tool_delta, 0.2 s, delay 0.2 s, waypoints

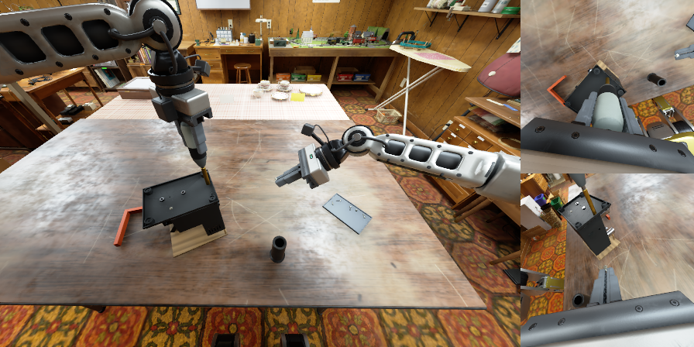R 57 360 320, -78 63 0, 8 10 99, 2. L -149 237 323, -1 100 0, 82 1 -58, 37. Base. Head 0 46. Camera 568, 0 72 70, 100 0 0

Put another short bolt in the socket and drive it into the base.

R535496525500505485498 L500500507499500500490 B500500500
